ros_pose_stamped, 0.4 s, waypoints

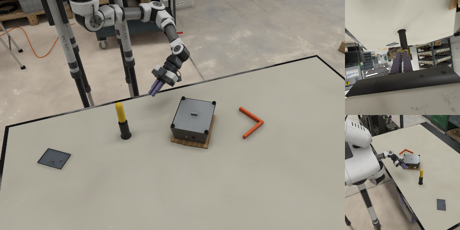R 591 187 133, 44 -76 -48, 86 51 -3, 6. Base. Camera 1526 21 954, -67 18 -72, 30 95 -4
pose: {position: {x: 0.5911, y: 0.1867, z: 0.1332}, orientation: {x: 0.419, y: 0.753, z: -0.262, w: 0.435}}
gripper: {position: 0.0061}
base: {forward: 0.0000, left: 0.0000, turn_left: 0.000}

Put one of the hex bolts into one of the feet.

pose: {position: {x: 0.6260, y: 0.2823, z: 0.1481}, orientation: {x: 0.369, y: 0.713, z: -0.295, w: 0.519}}
gripper: {position: 0.0002}
base: {forward: 0.0000, left: 0.0002, turn_left: 0.000}
